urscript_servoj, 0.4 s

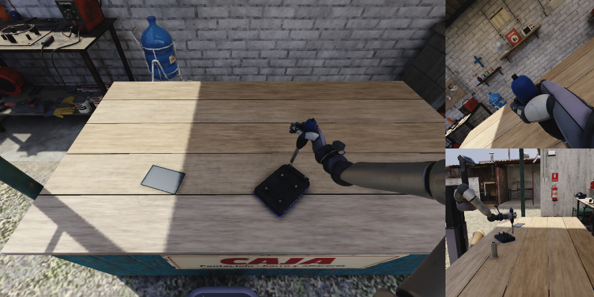R joints 124 53 10 99 -72 52 91, 586 -232 228, 50 87 0, 87 -50 0, 0, tips 12 39 101, 18 40 104, 4 39 102, -9 37 100. Torso joints 754. Base. Head 0 50. Camera 129 -2 662, 64 0 -77, 0 -100 0
servoj([2.1652, 0.9306, 0.1750, 1.7341, -1.2500, 0.9012, 1.5915])
rq_move(255)
set_thumb([0.012, 0.039, 0.101])
set_index([0.018, 0.040, 0.104])
set_middle([0.004, 0.039, 0.102])
set_ring([-0.009, 0.037, 0.100])
set_torso([0.754])
set_base([0.000, 0.000, 0.0000])
set_head([-0.0005, 0.8712])

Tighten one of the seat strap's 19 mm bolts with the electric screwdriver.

servoj([2.1557, 0.9281, 0.1746, 1.7315, -1.2489, 0.9028, 1.5875])
set_thumb([0.023, 0.062, 0.089])
set_index([0.015, 0.014, 0.086])
set_middle([0.004, 0.034, 0.099])
set_base([0.000, 0.000, 0.0001])
